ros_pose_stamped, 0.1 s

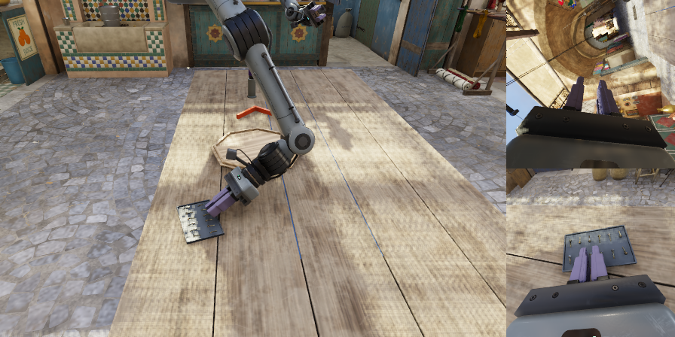R 184 -641 37, -71 -43 -56, -52 86 0, 10. L 426 166 411, 20 -96 21, 61 -4 -79, 27. Base. Camera 389 -1292 595, -13 83 -54, 99 16 1
right_pose: {position: {x: 0.1838, y: -0.6406, z: 0.0375}, orientation: {x: 0.236, y: -0.851, z: 0.126, w: 0.452}}
right_gripper: {position: 0.0097}
left_pose: {position: {x: 0.4258, y: 0.1658, z: 0.4105}, orientation: {x: 0.135, y: 0.615, z: -0.710, w: 0.316}}
left_gripper: {position: 0.0265}
base: {forward: 0.0000, left: 0.0000, turn_left: 0.000}

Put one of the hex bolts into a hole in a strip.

right_pose: {position: {x: 0.1828, y: -0.6407, z: 0.0374}, orientation: {x: 0.236, y: -0.851, z: 0.126, w: 0.451}}
right_gripper: {position: 0.0099}
base: {forward: 0.0001, left: -0.0001, turn_left: 0.000}
